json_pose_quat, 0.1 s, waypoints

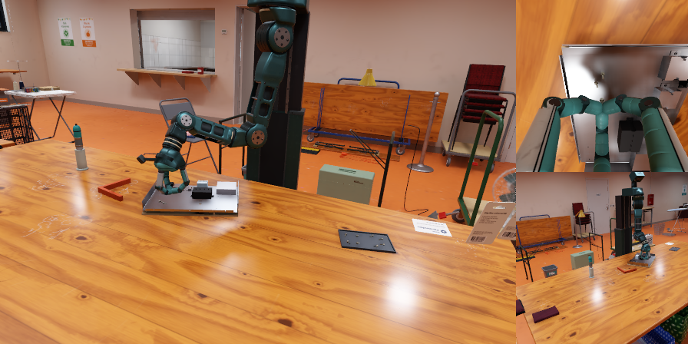R 342 -280 49, 0 0 -100, -96 28 0, 0, tips 0 -8 136, 8 4 136, -6 4 136. Base. Camera 1263 180 494, -93 -17 -34, -19 98 5
{"arm": {"position": [0.342, -0.280, 0.049], "rotation": [0.002, 0.601, -0.800, -0.001], "gripper": 0.000, "thumb": [0.000, -0.008, 0.136], "index": [0.008, 0.004, 0.136], "middle": [-0.006, 0.004, 0.136]}, "base": [0.000, 0.000, 0.000]}

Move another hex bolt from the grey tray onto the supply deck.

{"arm": {"position": [0.341, -0.278, 0.040], "rotation": [0.002, 0.605, -0.797, -0.001], "thumb": [0.000, -0.005, 0.134], "index": [0.004, 0.001, 0.133], "middle": [-0.002, 0.001, 0.133]}}
